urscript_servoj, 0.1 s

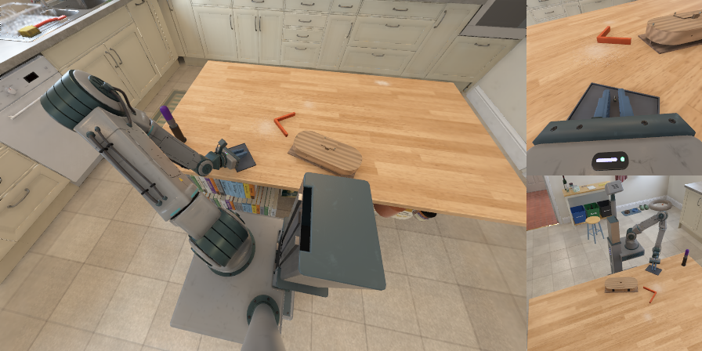R joints 26 49 -31 139 -112 43 13, 121 -422 24, -51 -74 -44, -82 57 1, 15. Torso joints 431. Base. Head -80 58. Camera -65 82 668, 9 -52 -85, -99 -17 0
servoj([0.4597, 0.8532, -0.5466, 2.4316, -1.9541, 0.7535, 0.2233])
rq_move(221)
set_torso([0.431])
set_base([0.000, 0.000, 0.0000])
set_head([-1.3975, 1.0138])

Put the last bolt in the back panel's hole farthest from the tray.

servoj([0.4613, 0.8610, -0.5416, 2.4320, -1.9573, 0.7573, 0.2337])
set_base([0.000, 0.000, -0.0003])
set_head([-1.3953, 1.0138])
